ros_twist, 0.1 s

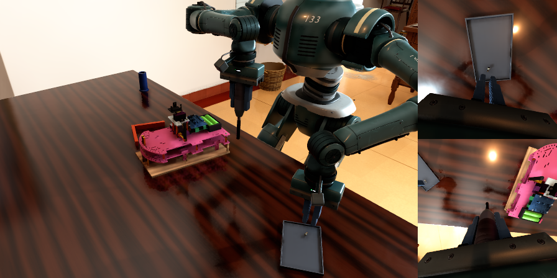R 431 81 243, 0 0 -100, 34 -94 0, 31. L 462 383 50, 0 0 -100, 34 -94 0, 10. Base. Camera 1024 696 634, -53 -68 -51, -79 62 0

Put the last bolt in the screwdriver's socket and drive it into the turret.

right_twist: {linear: {x: 0.000, y: 0.000, z: 0.000}, angular: {x: 0.00, y: 0.00, z: 0.00}}
right_gripper: {position: 0.000}
left_twist: {linear: {x: 0.000, y: 0.000, z: -0.026}, angular: {x: 0.00, y: 0.00, z: 0.00}}
left_gripper: {position: 0.010}
cmd_vel: {linear: {x: 0.000, y: 0.000}, angular: {z: 0.00}}
